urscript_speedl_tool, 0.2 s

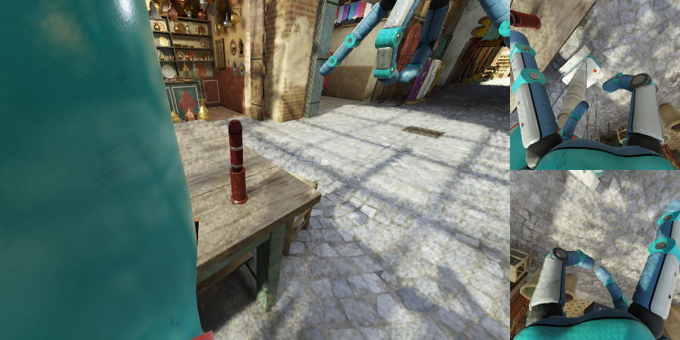R 406 37 -242, 0 100 0, 94 1 35, 8, tips 0 -11 111, 96 0 109, 0 11 111, -96 0 108. L 162 18 220, 0 100 0, 81 0 58, 32, tips 0 23 111, 96 0 109, 0 -23 111, -96 0 109. Base. Head 60 32. Camera 315, 0 52 85, 100 0 0

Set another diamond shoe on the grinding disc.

speedl(in_tool([0.017, 0.018, -0.001, -0.02, 0.00, -0.08]), a=5) # right
rq_move(240) # right
set_thumb([0.000, 0.000, 0.000]) # right
set_index([0.000, 0.000, 0.000]) # right
set_middle([0.000, 0.000, 0.000]) # right
set_ring([0.000, 0.000, 0.000]) # right
speedl(in_tool([0.017, -0.020, -0.001, 0.00, 0.00, -0.08]), a=5) # left
rq_move(190) # left
set_thumb([0.000, 0.000, 0.000]) # left
set_index([0.000, 0.000, 0.000]) # left
set_middle([0.000, 0.000, 0.000]) # left
set_ring([0.000, 0.000, 0.000]) # left
set_base([-0.004, 0.010, -0.19])
set_head([0.00, 0.00])
